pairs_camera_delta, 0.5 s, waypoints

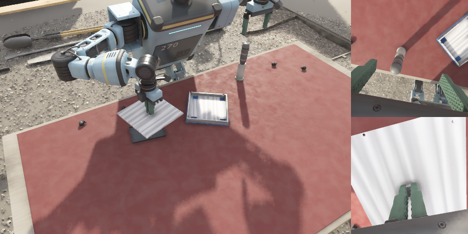R -104 -26 1127, 0 72 69, 70 49 -52, 7. L 359 -400 1251, 0 72 70, -88 33 -35, 110. Base. Camera 909, 1 -72 -70

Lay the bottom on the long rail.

R: position x=+106 y=-42 z=+53 rotation rx=+0.3 ry=-12.2 rz=-12.0 grip=-7 | L: position x=+0 y=+0 z=+0 rotation rx=-0.1 ry=+0.0 rz=+0.0
